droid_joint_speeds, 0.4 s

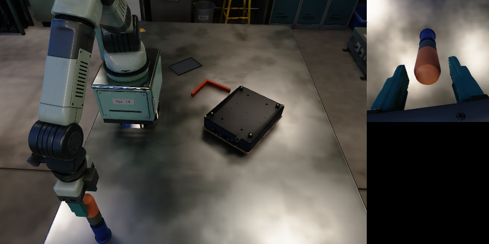R joints 80 39 -14 98 12 44 -99, 0 -536 209, 0 0 -100, 1 100 0, 58. Camera 266 -872 831, -5 70 -71, 100 7 -1

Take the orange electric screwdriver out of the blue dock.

[0.04, 0.16, 0.05, 0.02, 0.04, -0.18, -0.03, 0.38]
